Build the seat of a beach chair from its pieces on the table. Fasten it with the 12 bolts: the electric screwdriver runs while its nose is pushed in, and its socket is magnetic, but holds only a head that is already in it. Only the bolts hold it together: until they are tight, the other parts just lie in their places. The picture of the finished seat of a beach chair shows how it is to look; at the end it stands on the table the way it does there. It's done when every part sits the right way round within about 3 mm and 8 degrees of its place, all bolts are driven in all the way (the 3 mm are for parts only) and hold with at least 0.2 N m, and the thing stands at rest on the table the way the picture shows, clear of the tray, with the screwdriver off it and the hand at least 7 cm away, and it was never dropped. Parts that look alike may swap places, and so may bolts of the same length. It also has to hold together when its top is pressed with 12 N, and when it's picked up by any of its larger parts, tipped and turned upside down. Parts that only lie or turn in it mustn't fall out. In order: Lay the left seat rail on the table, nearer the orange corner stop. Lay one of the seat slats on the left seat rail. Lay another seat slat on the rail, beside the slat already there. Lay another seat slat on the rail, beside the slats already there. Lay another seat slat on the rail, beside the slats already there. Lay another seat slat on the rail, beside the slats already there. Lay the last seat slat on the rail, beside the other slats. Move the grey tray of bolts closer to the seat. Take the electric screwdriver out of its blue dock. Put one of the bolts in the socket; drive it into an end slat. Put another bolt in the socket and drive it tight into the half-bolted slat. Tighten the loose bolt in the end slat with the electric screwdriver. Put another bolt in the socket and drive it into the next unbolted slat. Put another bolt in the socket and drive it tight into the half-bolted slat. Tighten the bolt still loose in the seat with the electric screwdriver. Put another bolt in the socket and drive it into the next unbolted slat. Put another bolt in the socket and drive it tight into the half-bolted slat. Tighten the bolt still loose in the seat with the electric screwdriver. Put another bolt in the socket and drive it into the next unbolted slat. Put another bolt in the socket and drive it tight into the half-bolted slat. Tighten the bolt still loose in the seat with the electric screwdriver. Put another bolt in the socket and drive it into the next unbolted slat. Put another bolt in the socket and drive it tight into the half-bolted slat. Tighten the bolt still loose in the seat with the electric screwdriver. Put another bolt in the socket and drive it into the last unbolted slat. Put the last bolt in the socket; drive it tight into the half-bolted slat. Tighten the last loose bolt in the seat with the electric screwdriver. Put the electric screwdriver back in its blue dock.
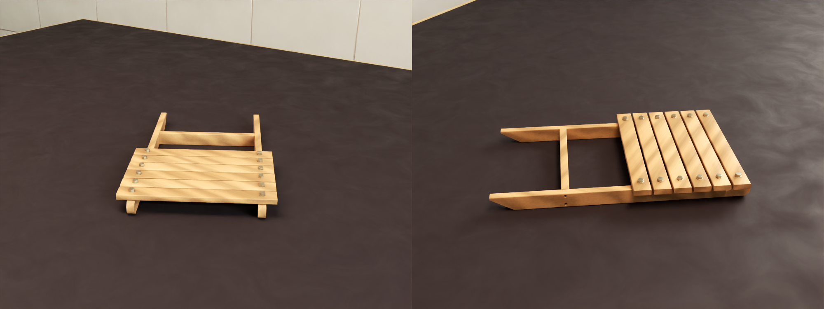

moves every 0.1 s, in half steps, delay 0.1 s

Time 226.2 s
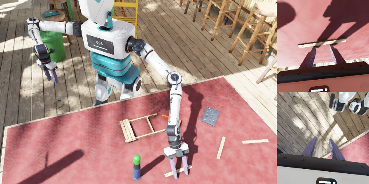C546 R352755525499600500589501454050e319683593 L561791374521576439594501533056e555710483

L490500528
L488500536
L486502542
L484502545
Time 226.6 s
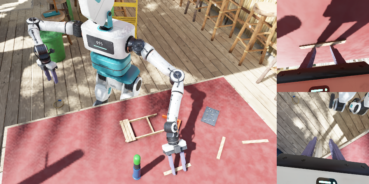C546 R352755525499600500589501454050e319683593 L559791380521576438594501534056e560707487

L485504547
L487502546
L485504547
L484502545
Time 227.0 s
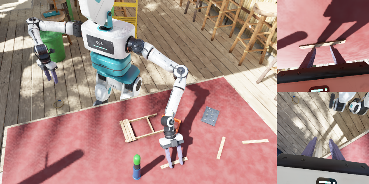C546 R352755525499600500589501454050e319683593 L556791390521576439594501533056e565703492

L487504543
L488502536
L489504529
L493506520
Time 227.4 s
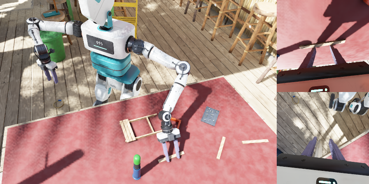C546 R352755525499600500589501454050e319683593 L553791399521576438594501534056e568699495

L497506511
hold
hold
hold
